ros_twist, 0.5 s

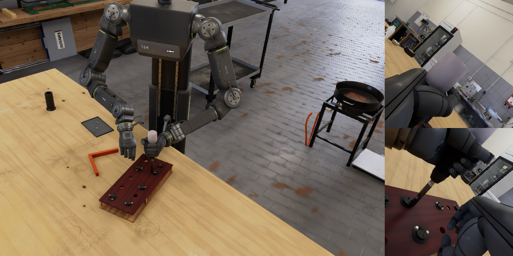R 507 17 849, 22 12 -97, 84 49 26, 3, tips 14 28 91, 15 51 92, 5 37 62, -8 34 56, -18 32 50. L 538 56 953, 50 -86 6, -86 -50 -13, 0, tips 29 -54 86, 17 -31 58, 5 -29 59, -8 -26 55, -18 -25 53. Base. Camera 1541 431 1787, -81 -14 -57, -22 97 8

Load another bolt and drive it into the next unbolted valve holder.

right_twist: {linear: {x: 0.000, y: 0.000, z: 0.000}, angular: {x: 0.00, y: 0.00, z: 0.00}}
right_gripper: {position: 0.003}
right_thumb: {thumb_x: 0.000, thumb_y: 0.000, thumb_z: 0.000}
right_index: {index_x: 0.000, index_y: 0.000, index_z: 0.000}
right_middle: {middle_x: 0.000, middle_y: 0.000, middle_z: 0.000}
right_ring: {ring_x: 0.000, ring_y: 0.000, ring_z: 0.000}
right_little: {little_x: 0.000, little_y: 0.000, little_z: 0.000}
left_twist: {linear: {x: 0.000, y: 0.002, z: 0.013}, angular: {x: 0.00, y: 0.00, z: 0.00}}
left_gripper: {position: 0.000}
left_thumb: {thumb_x: -0.002, thumb_y: -0.002, thumb_z: -0.002}
left_index: {index_x: 0.000, index_y: 0.000, index_z: 0.000}
left_middle: {middle_x: 0.000, middle_y: 0.000, middle_z: 0.000}
left_ring: {ring_x: 0.000, ring_y: 0.000, ring_z: 0.000}
left_little: {little_x: 0.000, little_y: 0.000, little_z: 0.000}
cmd_vel: {linear: {x: 0.000, y: 0.000}, angular: {z: 0.000}}
